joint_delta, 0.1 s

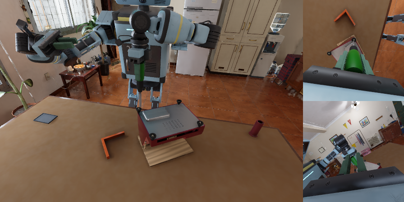R joints 70 33 -32 76 -43 69 -42, 550 -142 521, 2 99 10, 94 2 -34, 18. L joints 108 24 -83 89 -83 100 -33, 474 95 388, 0 0 -100, -99 17 0, 38. Torso joints 509. Base. Camera 1050 252 649, -82 -15 -55, -20 98 3

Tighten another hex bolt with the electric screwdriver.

R499500500500500500500500 L494502498504496494501462 B500500500
